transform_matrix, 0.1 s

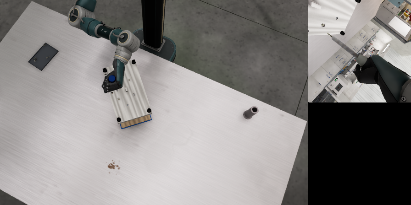R 650 126 345, 81 -57 -13, 53 81 -25, 0, tips 35 64 102, 20 38 67, 5 37 67, -10 33 63, -22 31 60. Base. Camera 885 477 1310, -28 -13 -95, -44 90 1
matrix: -0.244 0.528 0.813 0.650 -0.133 0.813 -0.568 0.126 -0.961 -0.246 -0.128 0.345; gripper: 0.000; thumb: 0.035 0.064 0.102; index: 0.020 0.038 0.067; middle: 0.005 0.037 0.067; ring: -0.010 0.033 0.063; little: -0.022 0.031 0.060
base: 0.000 0.000 0.000

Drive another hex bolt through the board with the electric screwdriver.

matrix: -0.184 0.458 0.870 0.627 -0.100 0.872 -0.480 0.163 -0.978 -0.176 -0.115 0.326; thumb: 0.035 0.065 0.101; index: 0.021 0.044 0.057; middle: 0.005 0.044 0.061; ring: -0.011 0.042 0.056; little: -0.022 0.041 0.049
